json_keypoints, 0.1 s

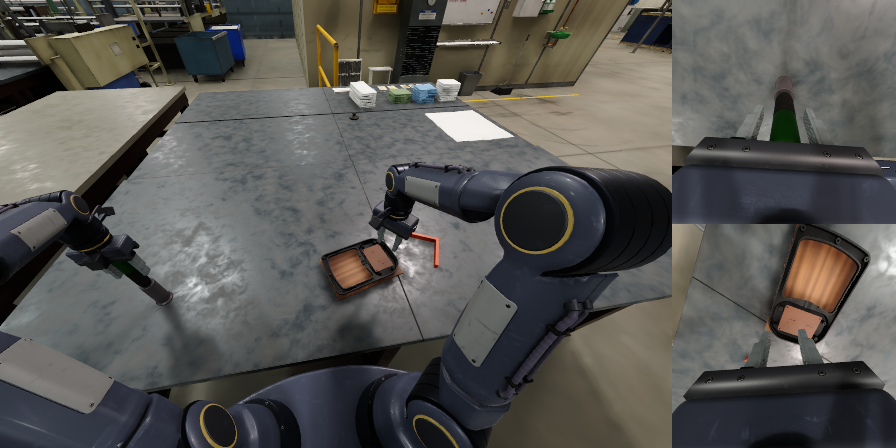R 441 -229 173, 1 0 -100, 77 64 1, 40. L 459 479 162, 0 0 -100, 0 -100 0, 58. Base. Head -9 46. Camera 52 -12 685, 68 -11 -72, -16 -99 0
{"right": {"points": [439.5, -229.6, 293.2, 417.4, -248.5, 172.9, 463.6, -210.1, 173.4]}, "left": {"points": [459.3, 479.7, 282.4, 459.2, 440.4, 162.6, 459.3, 517.9, 162.2]}, "base": [0.0, 0.0, 0.000], "head": [-0.159, 0.803]}

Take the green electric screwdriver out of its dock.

{"left": {"points": [459.3, 480.3, 282.1, 459.2, 460.9, 162.2, 459.3, 498.4, 162.0]}}
